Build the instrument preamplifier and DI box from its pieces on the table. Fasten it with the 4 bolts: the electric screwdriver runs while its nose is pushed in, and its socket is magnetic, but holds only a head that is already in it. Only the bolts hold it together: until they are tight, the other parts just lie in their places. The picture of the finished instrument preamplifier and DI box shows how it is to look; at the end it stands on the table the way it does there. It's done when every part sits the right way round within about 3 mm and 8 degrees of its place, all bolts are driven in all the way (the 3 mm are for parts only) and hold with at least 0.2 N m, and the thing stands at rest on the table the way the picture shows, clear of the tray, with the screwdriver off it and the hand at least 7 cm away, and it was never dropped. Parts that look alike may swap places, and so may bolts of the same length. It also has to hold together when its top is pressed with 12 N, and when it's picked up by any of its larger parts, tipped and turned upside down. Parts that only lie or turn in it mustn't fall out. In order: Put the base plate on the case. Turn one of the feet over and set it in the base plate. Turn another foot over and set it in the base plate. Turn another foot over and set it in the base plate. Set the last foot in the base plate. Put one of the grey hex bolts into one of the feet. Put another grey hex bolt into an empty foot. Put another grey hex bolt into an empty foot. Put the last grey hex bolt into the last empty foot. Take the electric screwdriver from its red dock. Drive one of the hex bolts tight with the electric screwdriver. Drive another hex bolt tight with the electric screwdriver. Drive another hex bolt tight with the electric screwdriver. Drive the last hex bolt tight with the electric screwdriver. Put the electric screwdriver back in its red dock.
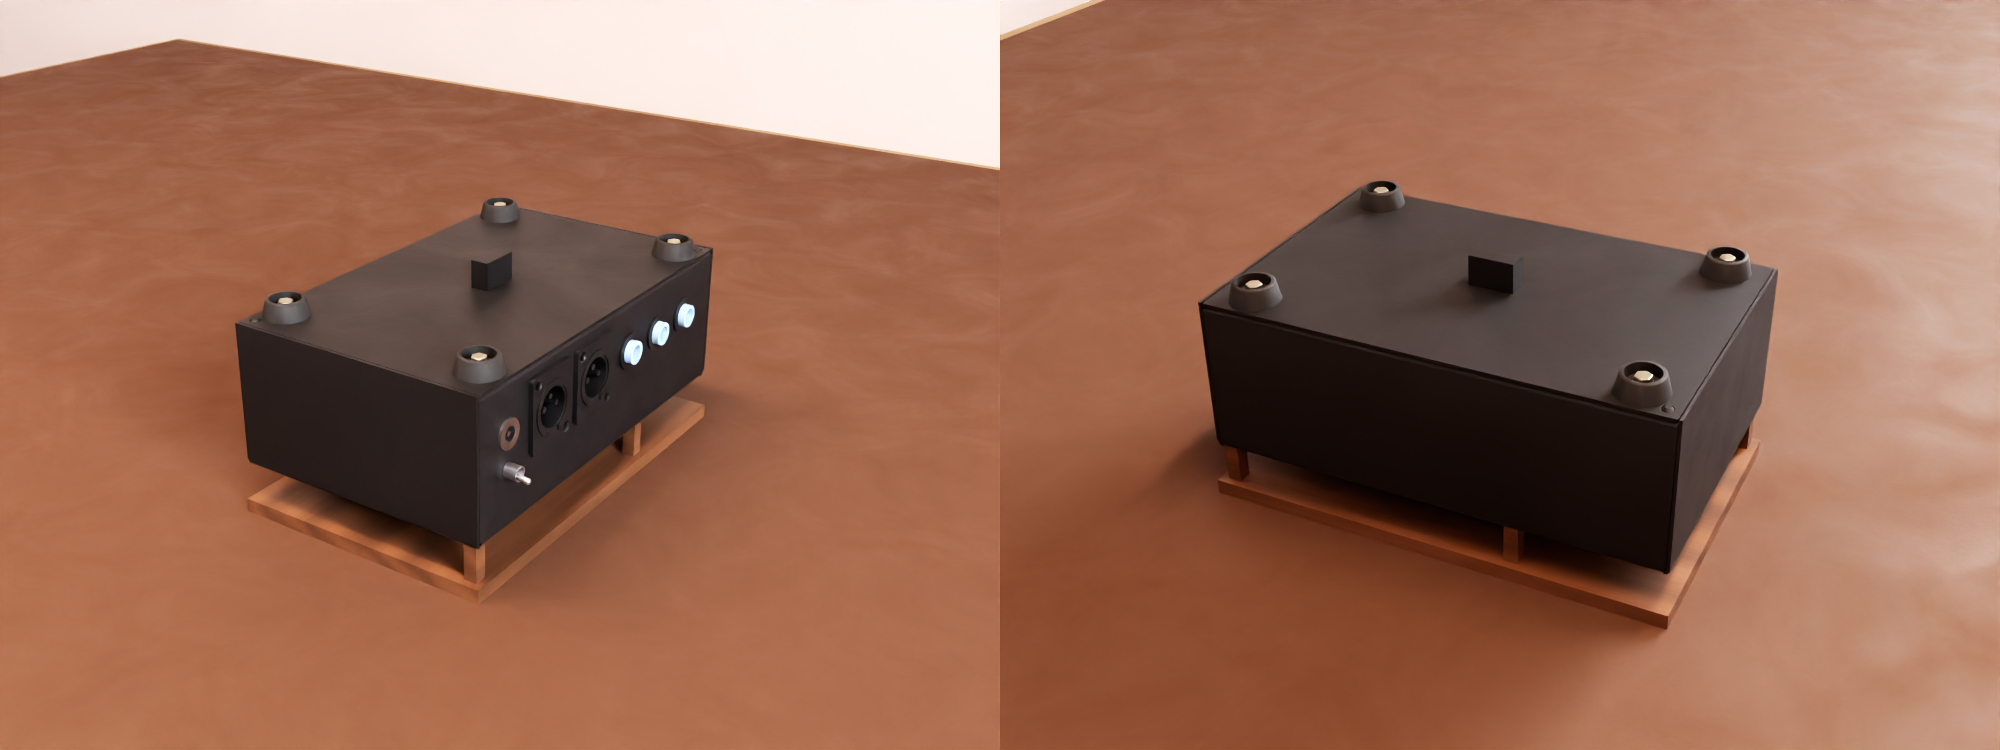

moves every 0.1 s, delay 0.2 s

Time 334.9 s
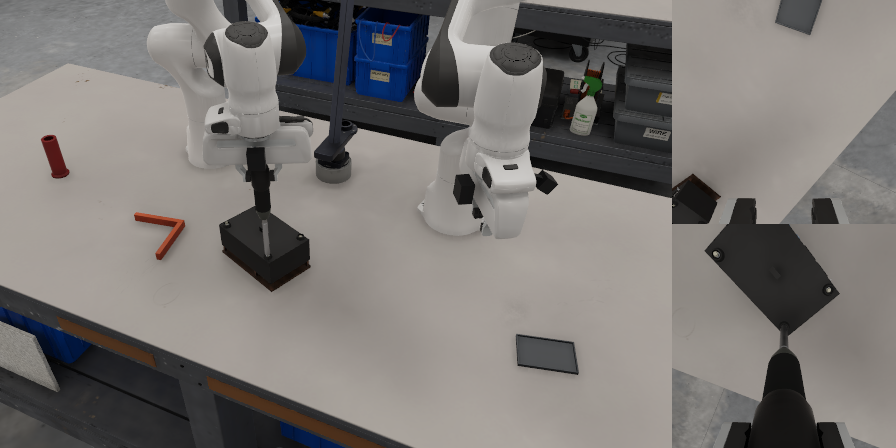C538 R462661486501600503600499506037e417573589 L559653441500600501514500401032e582568555

R500503500
R500504501
R500505501
R499504501
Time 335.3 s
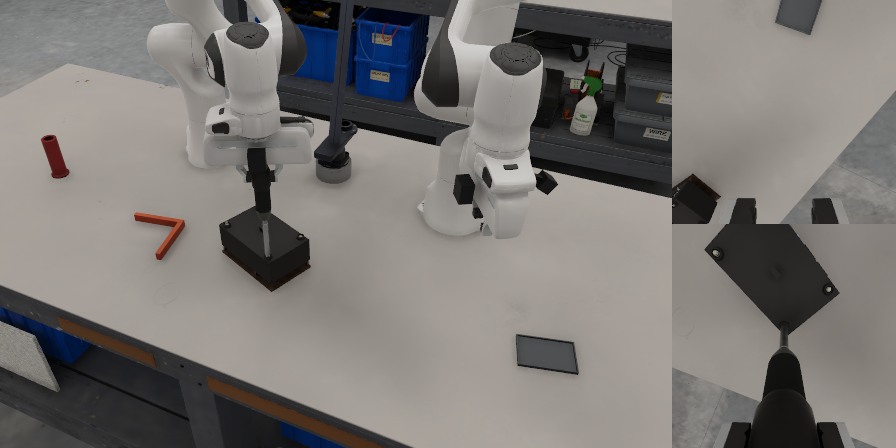C538 R463661486501600503600499505037e417574588 L559653441500600501514500401032e582568555

R499505501
R498505502
hold
hold
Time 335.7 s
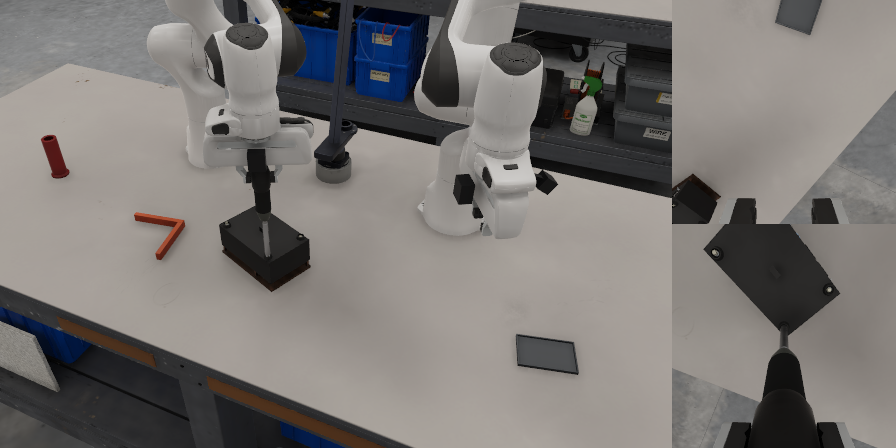C538 R462662486501600503600499506037e417573589 L559653441500600501514500401032e582568555

hold
R499505501
hold
R500505500
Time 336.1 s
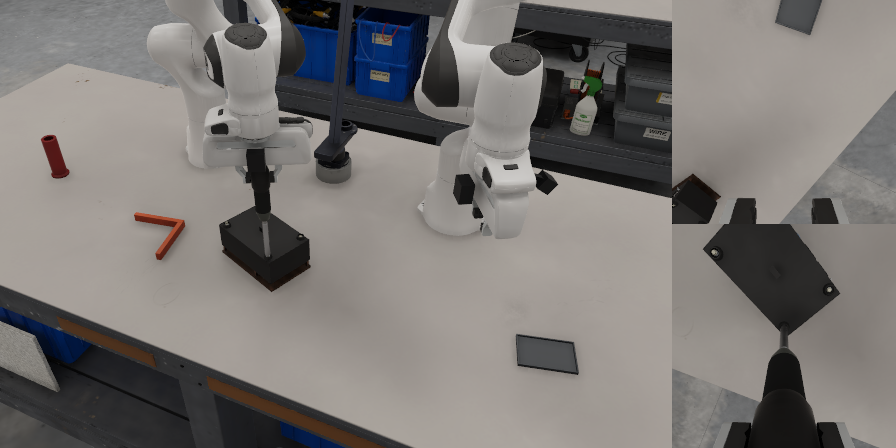C538 R462662486502600502600498506037e417573589 L559653441500600501514500401032e582568555

hold
hold
hold
hold
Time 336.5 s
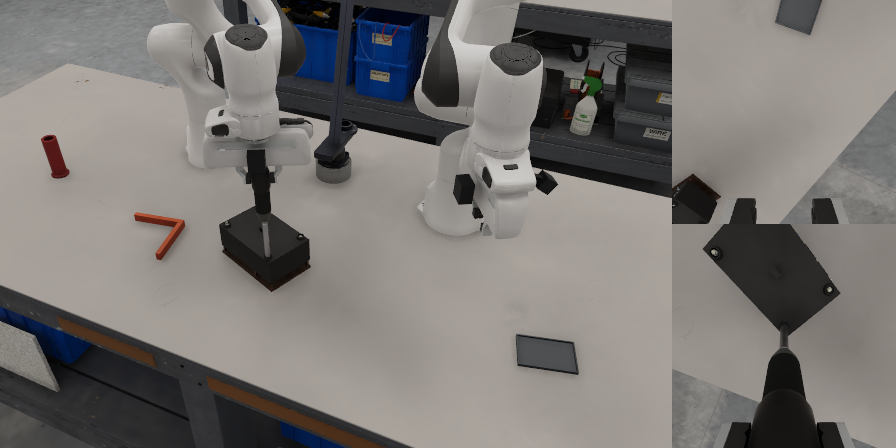C538 R462662486501600503600499506037e417574589 L559653441500600501514500401032e582568555

hold
hold
hold
hold
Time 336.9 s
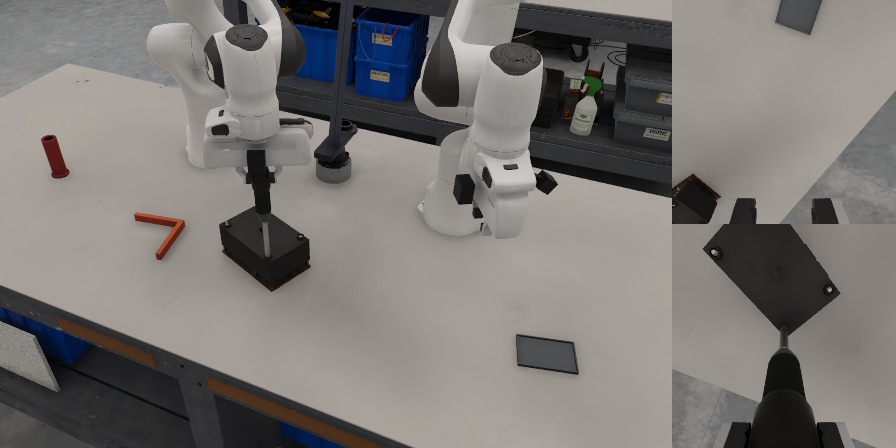C538 R462662486501600503600498506037e417573589 L559653441500600501514500401032e582568555

hold
hold
hold
hold
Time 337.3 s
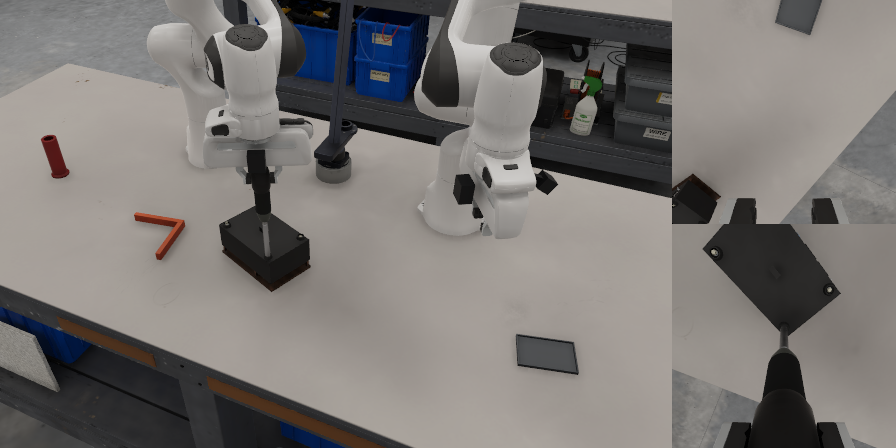C538 R462662486501600503600498506037e417573589 L559653441500600501514500401032e582568555

hold
hold
hold
R500504501
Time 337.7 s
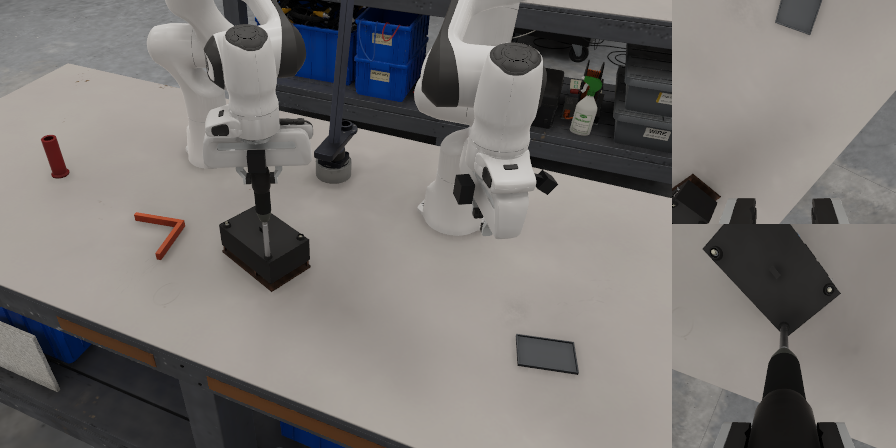C538 R462662486501600503600498506037e417573589 L559653441500600501514500401032e582568555

hold
R500504500
hold
hold
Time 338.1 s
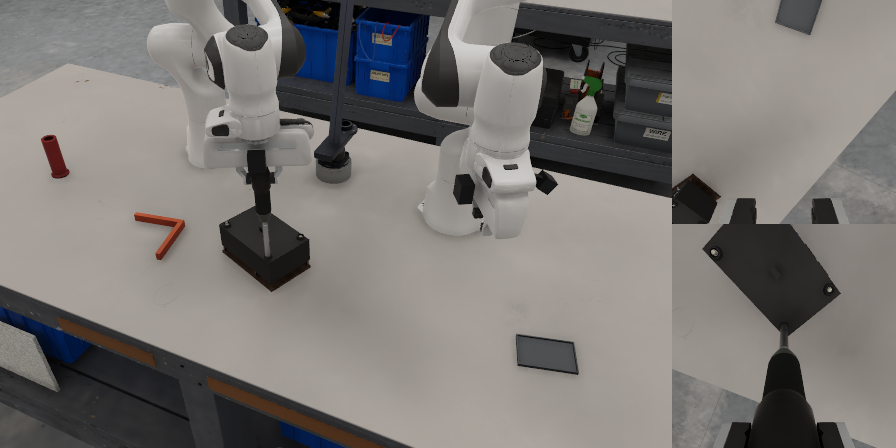C538 R462662486501600502600499505037e417574589 L559653441500600501514500401032e582568555

R499504501
hold
R500504501
hold
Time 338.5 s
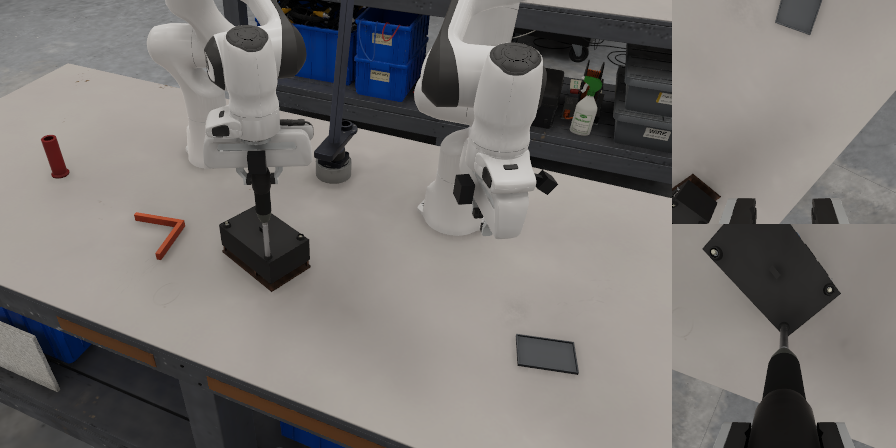C538 R462663486501600503600499506037e417574588 L559653441500600501514500401032e582568555

hold
hold
R499504500
hold
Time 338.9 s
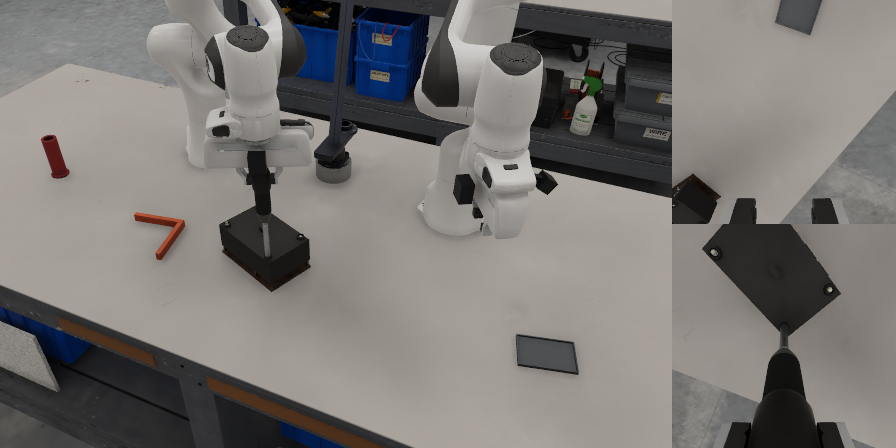C538 R463663486501600503600499505037e417574588 L559653441500600501514500401032e582568555

hold
hold
R500504501
hold
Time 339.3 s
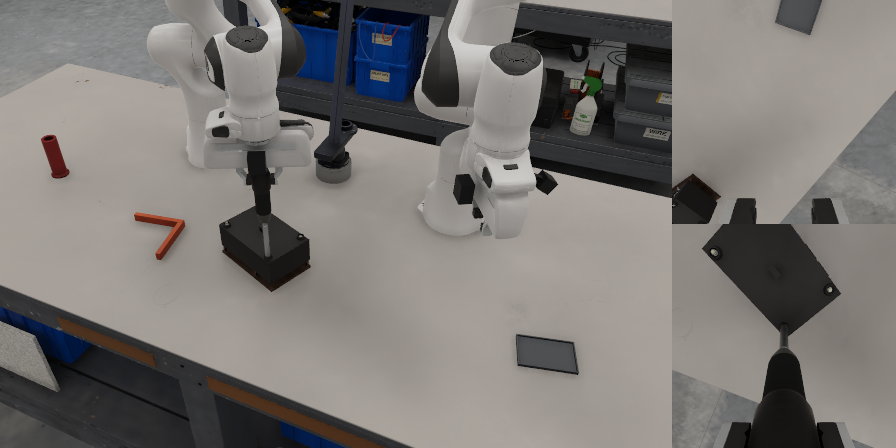C538 R462663486501600503600499506037e417574588 L559653441500600501514500401032e582568555

R500504501
hold
hold
R499505501
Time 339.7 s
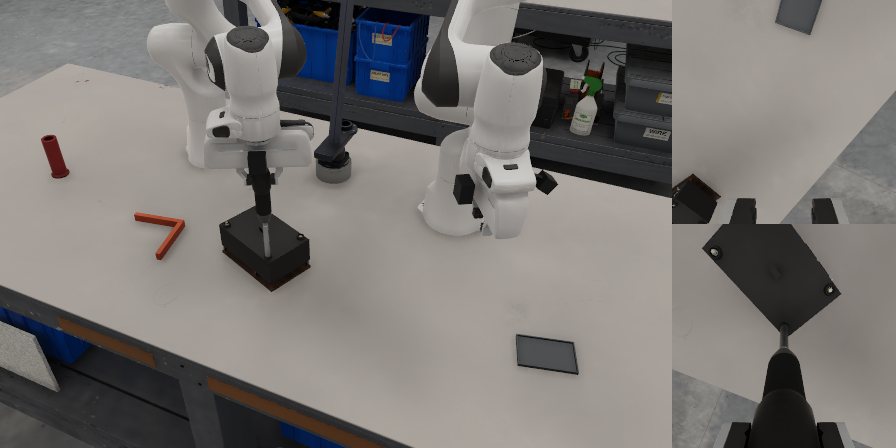C538 R463663486501600503600499506037e417574588 L559653441500600501514500401032e582568555

hold
hold
hold
hold
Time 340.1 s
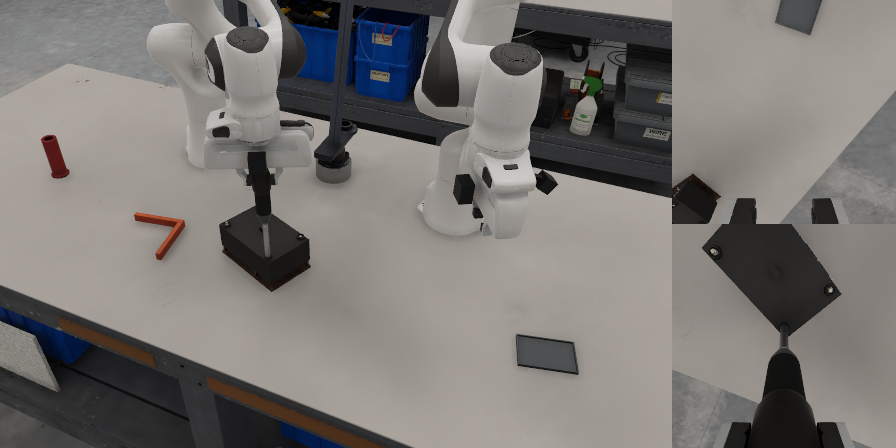C538 R462663486501600503600499506037e417574588 L559653441500600501514500401032e582568555

hold
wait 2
R499505500
hold
hold
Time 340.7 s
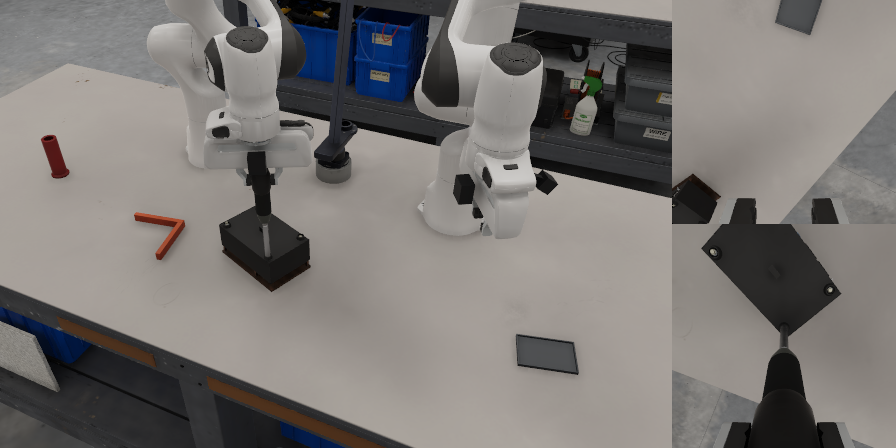C538 R462663486501600503600499506037e417574588 L559653441500600501514500401032e582568555

hold
hold
hold
hold
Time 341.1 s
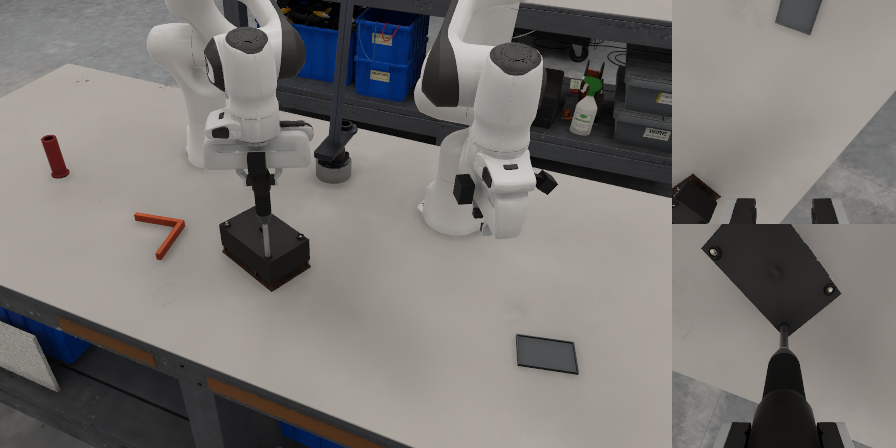C538 R462663486501600503600498506037e417574588 L559653441500600501514500401032e582568555

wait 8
R499503499501500500500
R499501495504500499500
R502500493505500501500
R509500495504500506500
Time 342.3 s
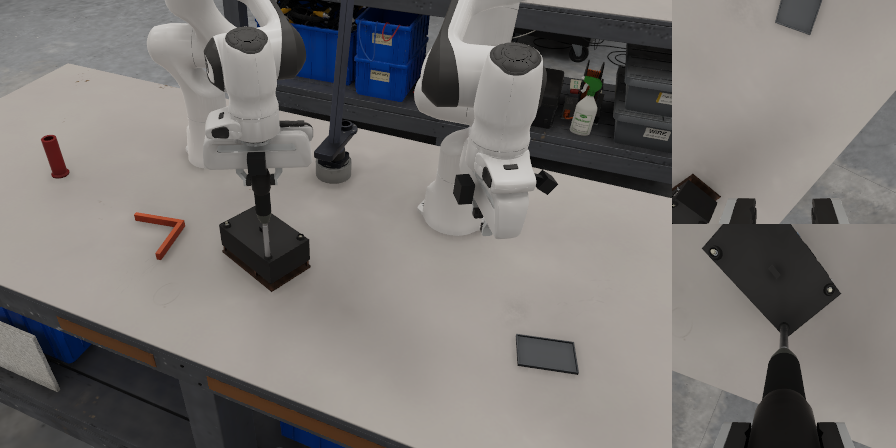C538 R462663485501600504600498506037e416574588 L559653441500600500514500401032e582568555

R513500502499500508500
R509500512493499504500
R499502517490499498500
R489505515492500492500
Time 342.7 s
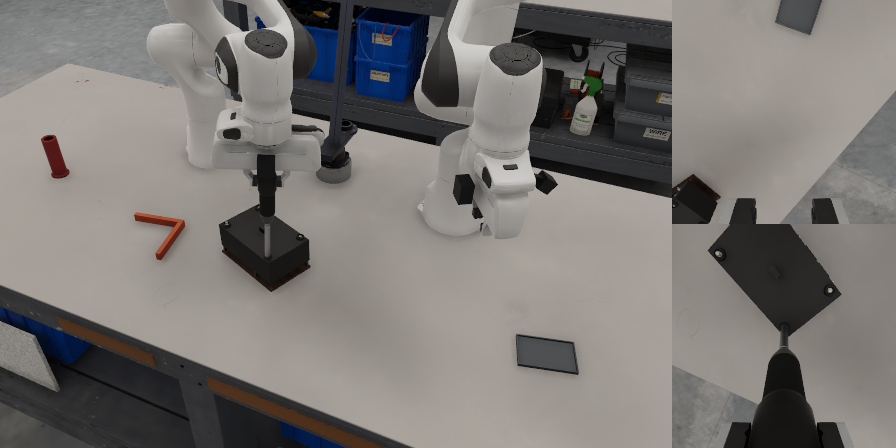C538 R466662485493600505600506506037e418576583 L559653441500600501514500401032e582568555

R483507506498500489500 L500500500
R483505494505500489500
R490502486511501494500
R500499482513501500500 L500500500
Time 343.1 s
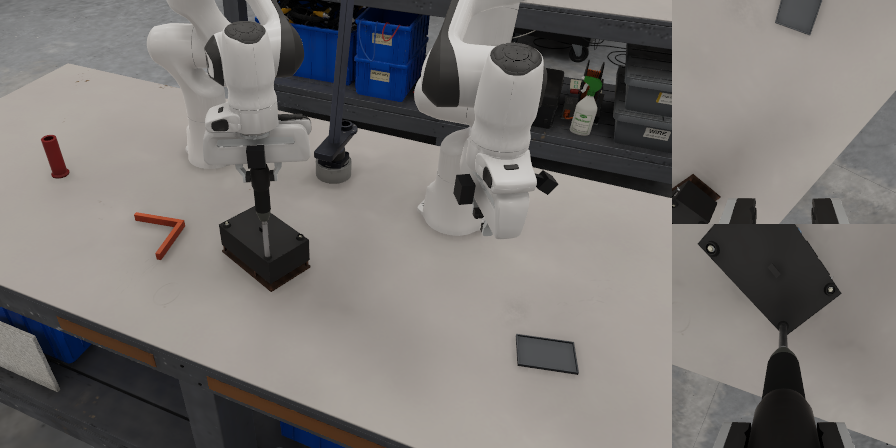C538 R461663488505600496600495508037e417571594 L559653441500600501514501401032e582568554

R510500486510500506500
R518504494503500510500
R518506504497500510500
R512506513491499506500
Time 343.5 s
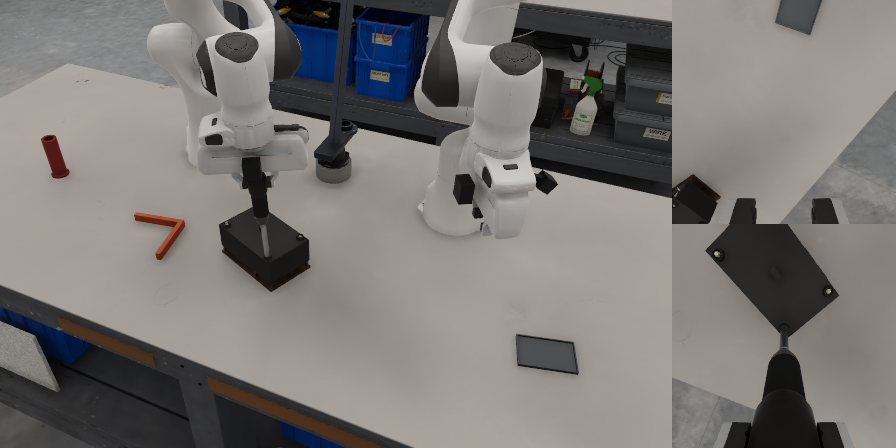C538 R462662482501599511600498506037e416576583 L559653441500600500514500401032e582568555

R502503518489499500500 L500500500
R491499517491501493500
R484499509496501489500
R482504498503501489500
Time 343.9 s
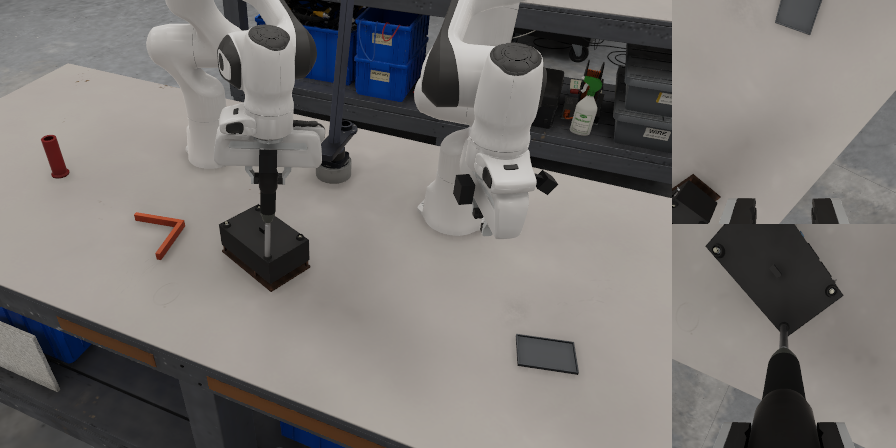C538 R465663488495600498600505508037e418574588 L559653441500600501514501401032e582568554

R488507488509501493500
R498506482512501499500
R507503483511500505500
R515500490506501509500
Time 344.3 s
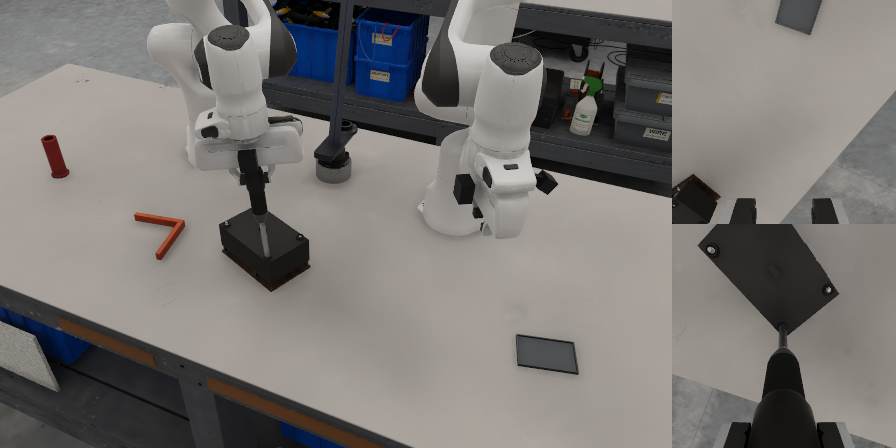C538 R459663486508600503599492507037e416572592 L559653441500600500514500401032e582568555

R518500501499501510500
R514504512492500508500
R505507518489499502500
R495505518490500495500
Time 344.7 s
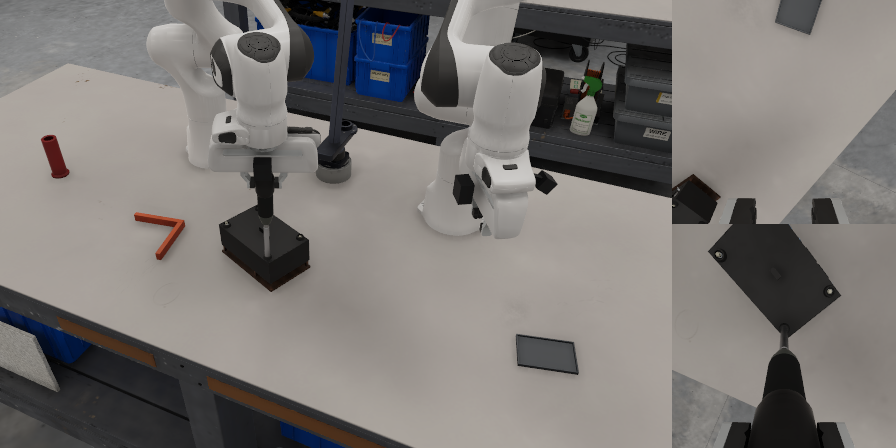C538 R465663483495600508600505506037e418577581 L559653441500600500514500401032e582568555

R486502511495501490500
R482499501502501488500
R486499491508500491500
R495504483512500497500
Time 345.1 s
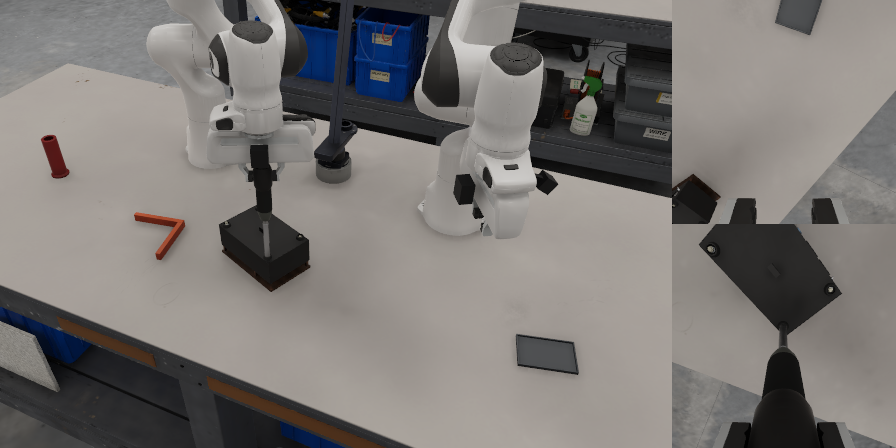C538 R462663489503600495600498507037e417572594 L559653441500600501514501401032e582568554

R505506483511500503500
R514507488507500508500
R518503498500500511500
R516500509494500509500
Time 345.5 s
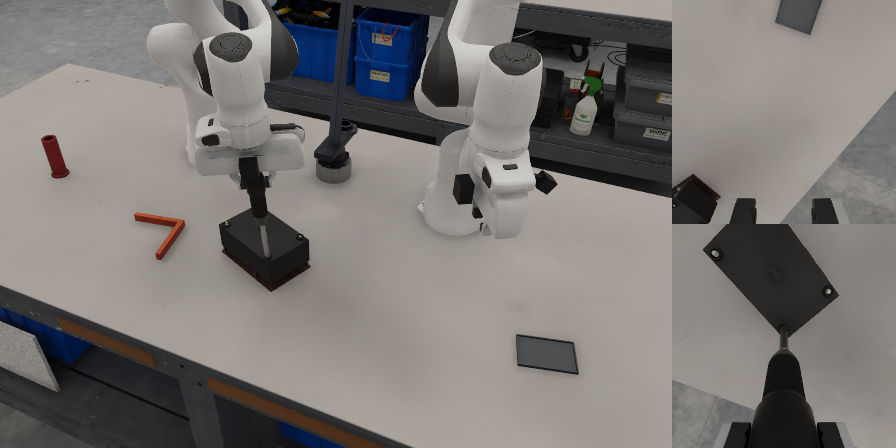C538 R461663483504599510600495506037e416575585 L559653441500600500514500401032e582568555

R508499516490500503500
R497504518489500497500
R488507513493500492500
R483505503499500488500
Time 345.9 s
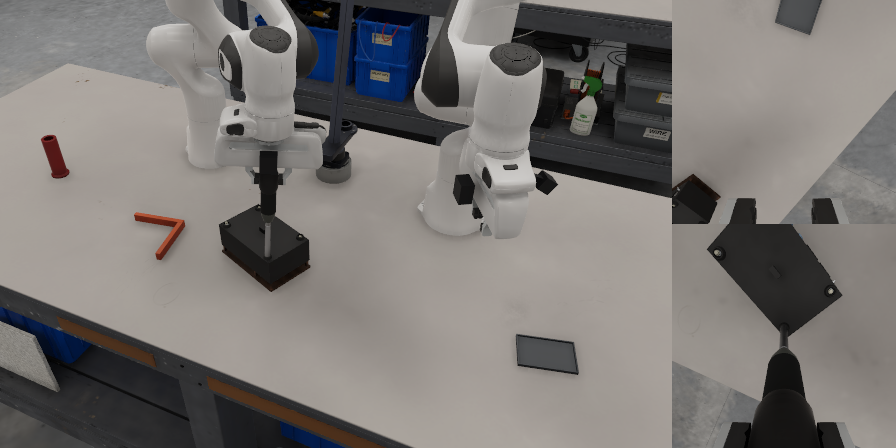C538 R466663487494600501600506506037e419575586 L559653441500600501514500401032e582568554

R484502493506501490500
R491499484511501494500
R501500482512500501500
R512504486508500507500
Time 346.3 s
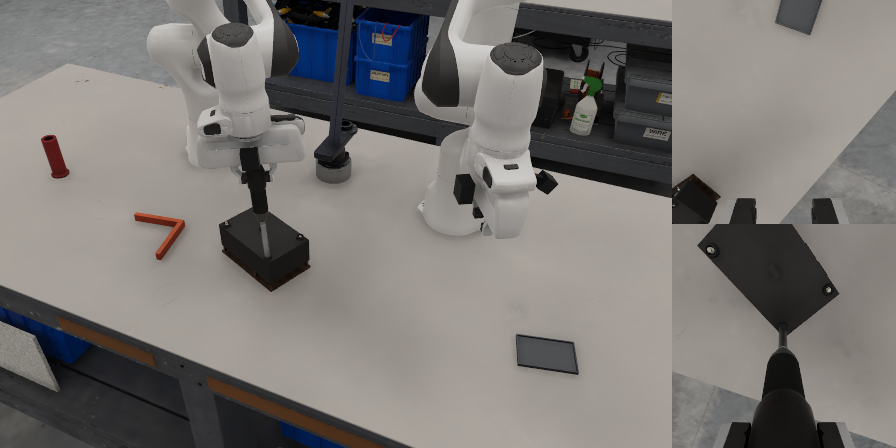C538 R459663487508600501599492506037e416572593 L559653441500600501514500401032e582568555

R519507495502500511500
R519505506495499510500
R511502514491499505500
R500498518489500499500
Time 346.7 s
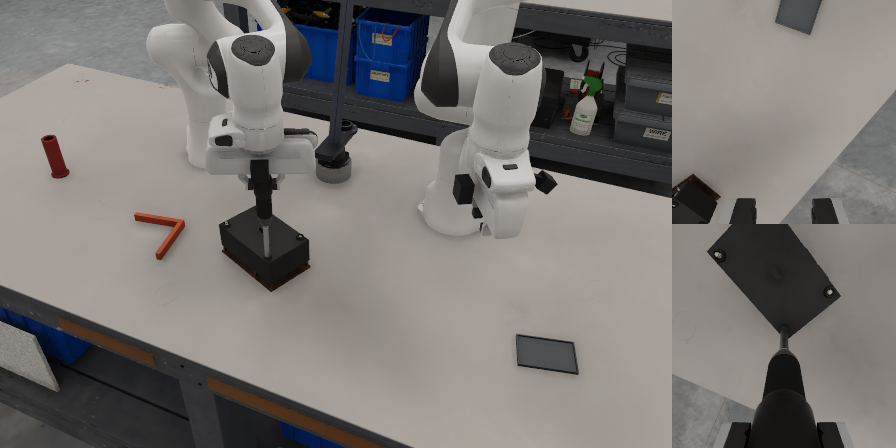C538 R465663483496599510600503506037e418577581 L559653441500600500514500401032e582568555

R491497515491501493500
R483496507497500489500
R485497499502500490500
R493497496503500496500
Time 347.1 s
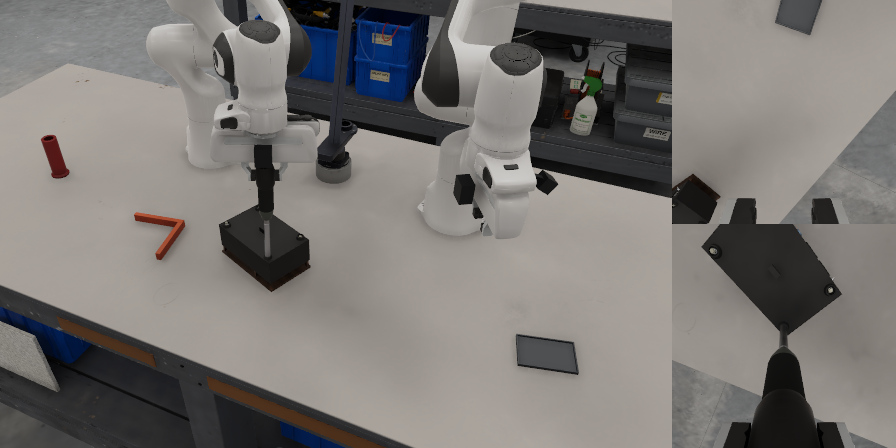C538 R463663489500600495600501506037e418572593 L559653441500600501514501401032e582568554

R502496496504500501500 L500500500
R505496495504500504500
R505496494504500503500
R505496495503500503500
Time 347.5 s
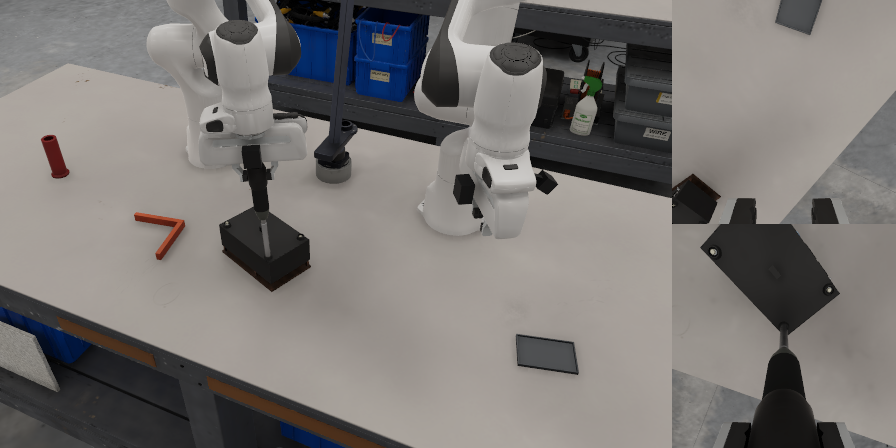C538 R461662488505600499600495506037e417572593 L559653441500600501514500401032e582568555

R504495496 L500500500
hold
hold
hold
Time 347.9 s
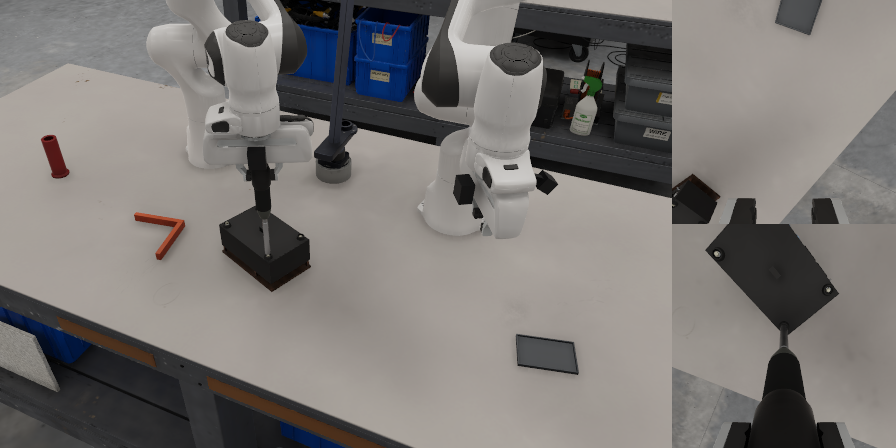C538 R463660486501600503600499506037e417573589 L559653441500600500514500401032e582568555

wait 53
R500496500
R500490500
R497485502500503500500
R491483509501510500500
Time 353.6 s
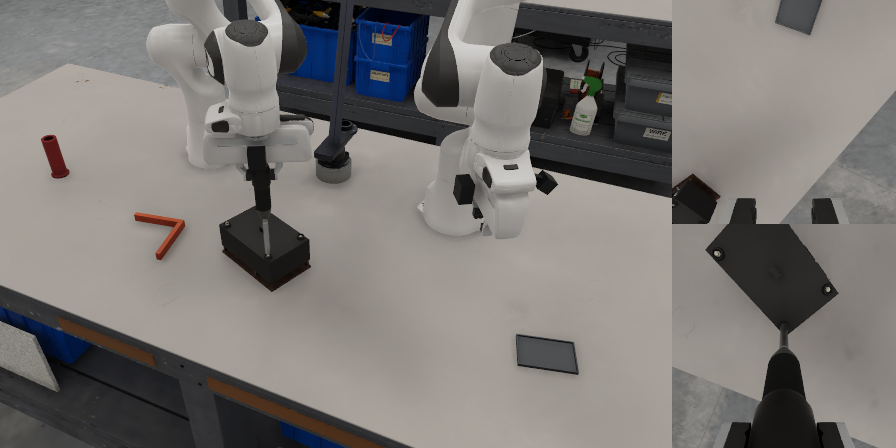C538 R463660486501600503600499506037e417573589 L559653441500600501514500401032e582568555

R482485516500518500500
R475491523500525500500
R470497527500530501500
R470499529501531501500
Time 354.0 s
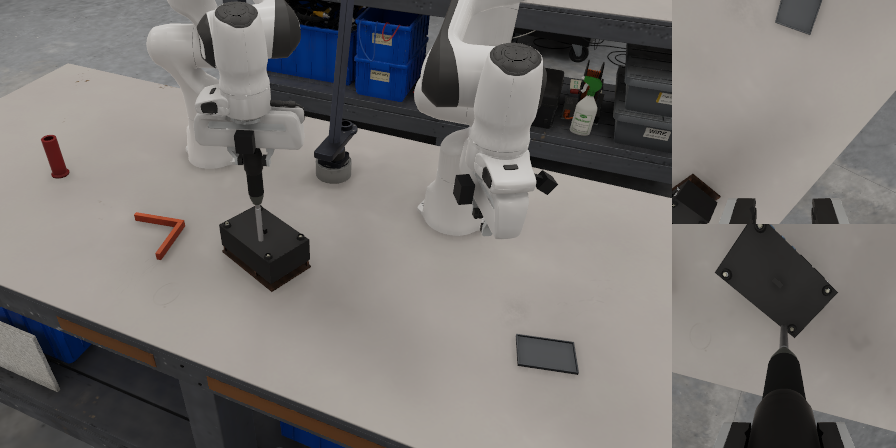C538 R458654491502600502599498487037e417571595 L559653441500600501514501401032e582568555

R471499528501530500500
R471499527501528500500
R475499524500525501500
R482498519500519501500
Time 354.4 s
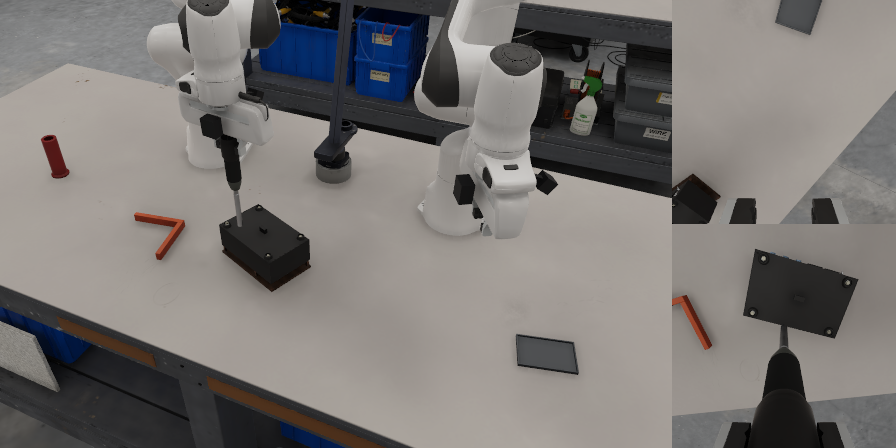C538 R445654503504600502583498444037e416568610 L559653441500600501514501401032e582568554

R487498513501513501500
R491499508501509500500
R494499505500506500500
R496499504500504500500
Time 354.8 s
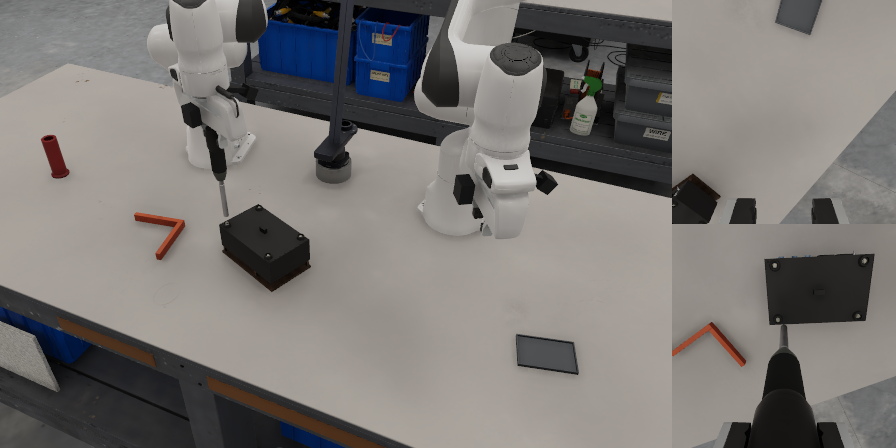C538 R438653510503600501565499424037e416567621 L559653441500600501514501401032e582568554

R498498503
R499499501500501500500
hold
hold
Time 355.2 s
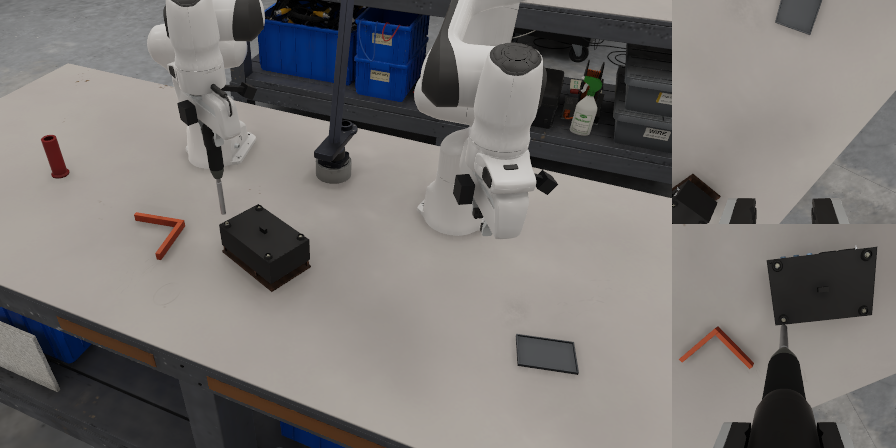C538 R436653511504600501561499421037e416567623 L559653441500600501514500401032e582568555

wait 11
R501500501
R503504502
R504508502
R502509502
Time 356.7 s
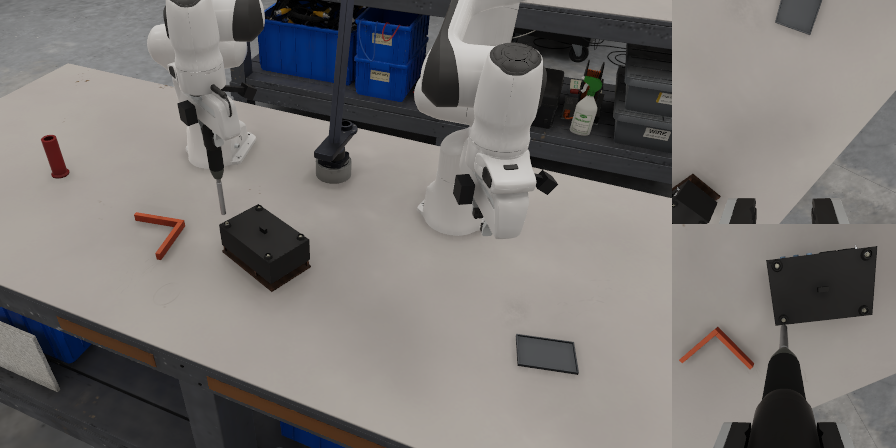C538 R437654512504600501561499421037e416567623 L559653441500600501514500401032e582568555

R501508501
R501508500
R500507500
R500505500
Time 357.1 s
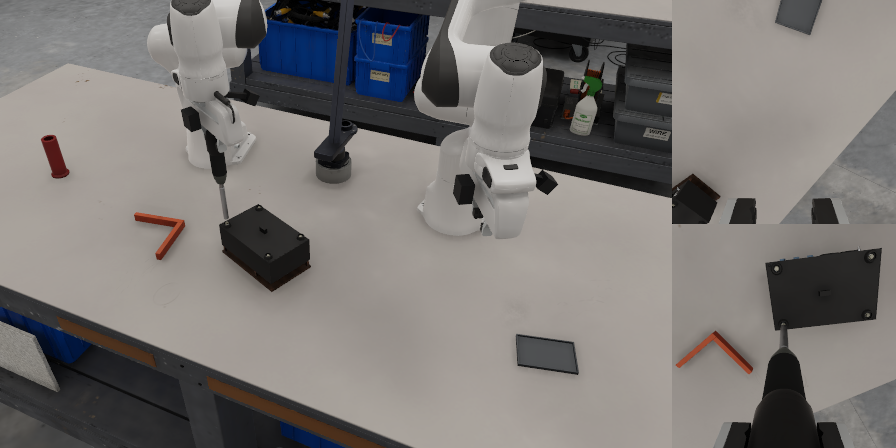C538 R437658512504600501561499421037e416567622 L559653441500600501514500401032e582568555

R500503500
R500503500
hold
R499500501
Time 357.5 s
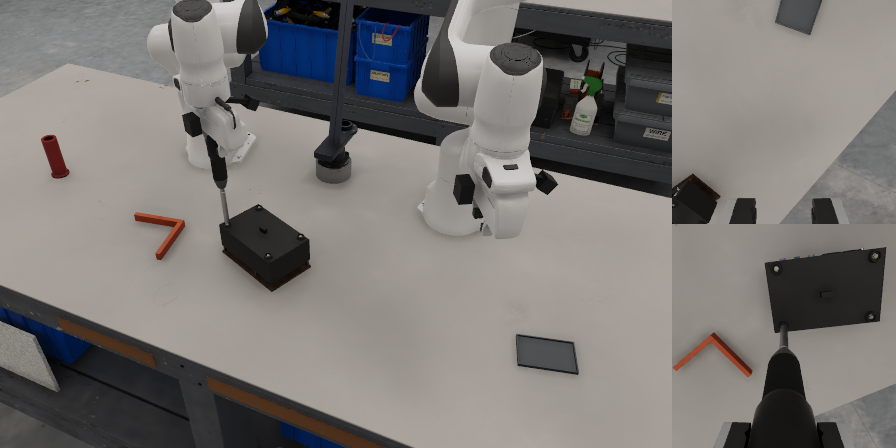C538 R437661512504600501561499421037e416567621 L559653441500600501514500401032e582568555

R499499502500498500500
R498499503500491500500
R498499503501484500500
R499499501501482500500
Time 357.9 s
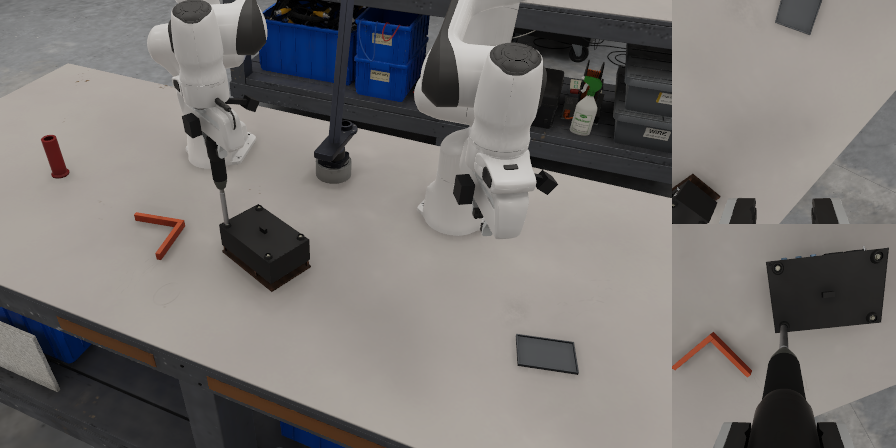C538 R437661513504600501563498423037e416567621 L559653441500600501514500401032e582568555

R500499500501482501500
R500499500501482501500
R500499500501482501500
R500499500501482501500
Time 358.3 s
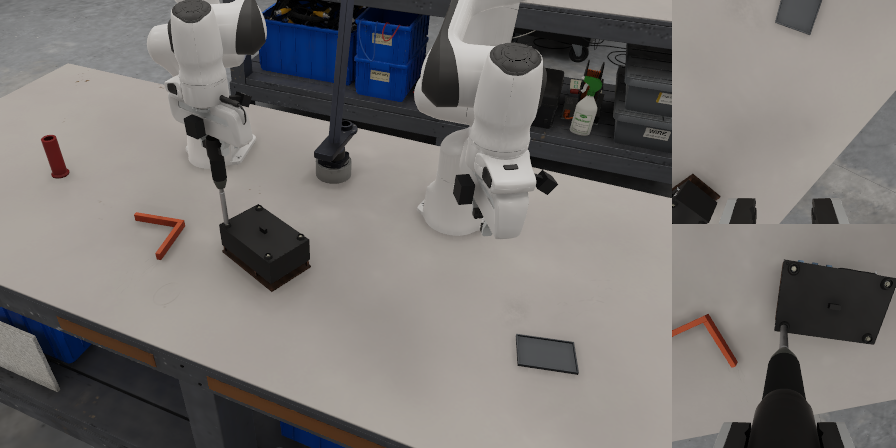C538 R437661513504600501582498443037e415567622 L559653441500600501514500401032e582568555

R500499500501482501500
R499499501501482500500
R500500501501481500500
R500500500501481501500
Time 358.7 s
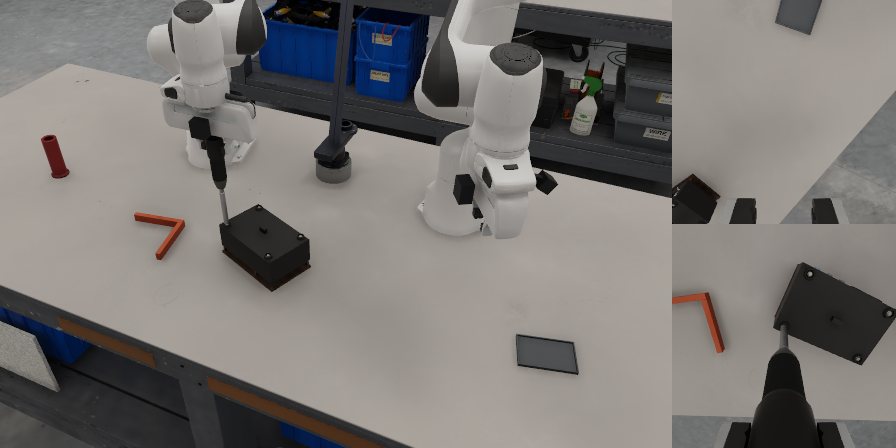C538 R437661513503600502594498467037e415567621 L559653441500600501514500401032e582568555

R500500499501482501500
R500500499501482500500
R501499499501484501500
R502499499501491501500
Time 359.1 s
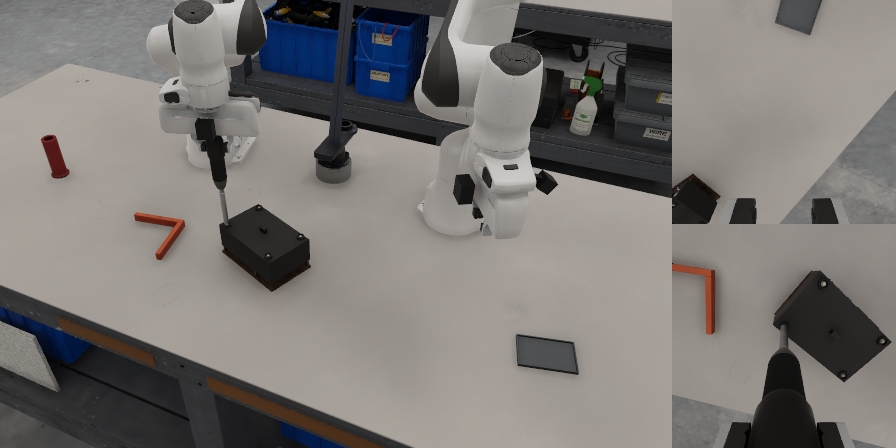C538 R436661513502600503600498495037e414567621 L559653441500600501514500401032e582568555

R502500498
hold
R500501500
R500503501
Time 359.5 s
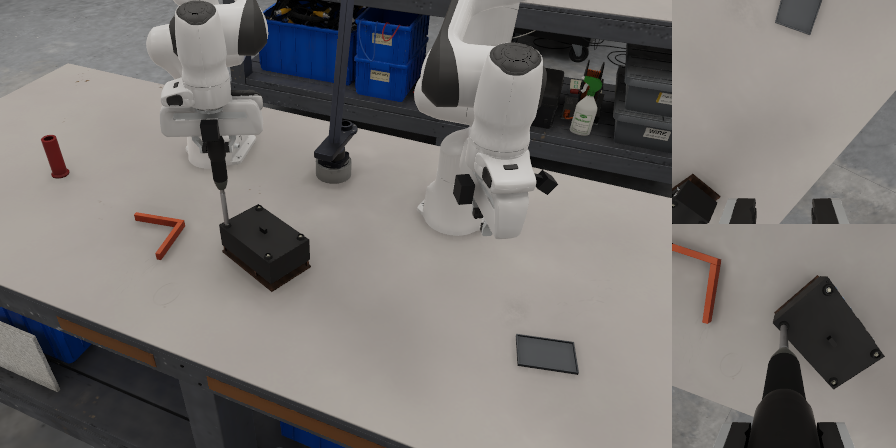C538 R437661512501600504600499507037e414567619 L559653441500600501514500401032e582568555

R500505501
R500505501
R499505501
hold
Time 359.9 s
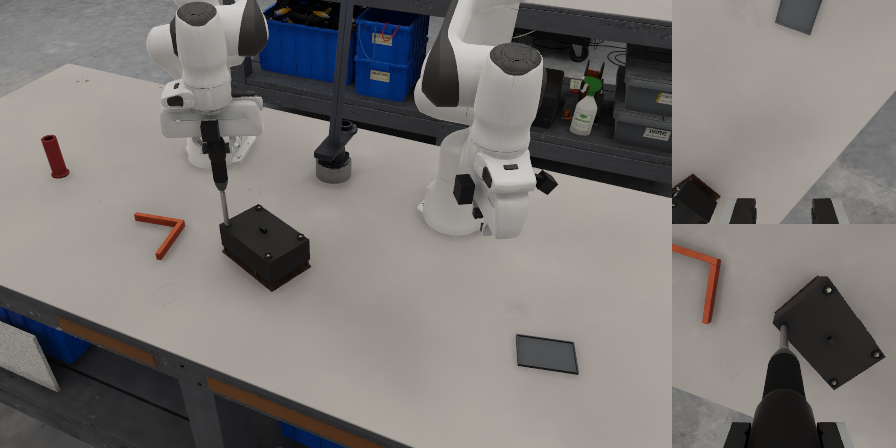C538 R437662512501600504600499506037e414567619 L559653441500600501514500401032e582568555

R498505502
hold
hold
R499504502
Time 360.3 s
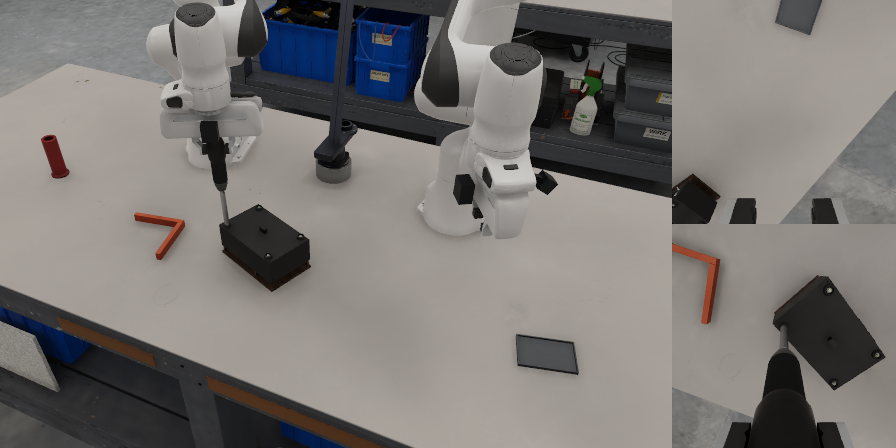C538 R437662512501600503600498506037e414567619 L559653441500600501514500401032e582568555

hold
R500504501
hold
R500505500
